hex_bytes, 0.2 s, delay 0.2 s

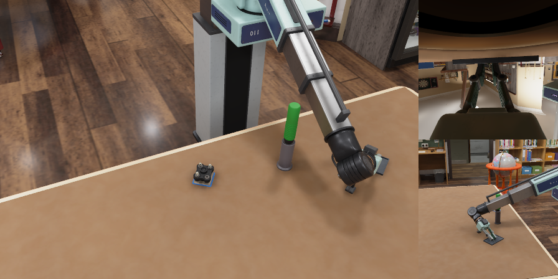R 499 855 902, 54 47 70, -79 -1 61, 15. Base. Camera 879, 0 66 75, 100 0 0

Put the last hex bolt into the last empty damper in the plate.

8038188108DD873890D73800800800
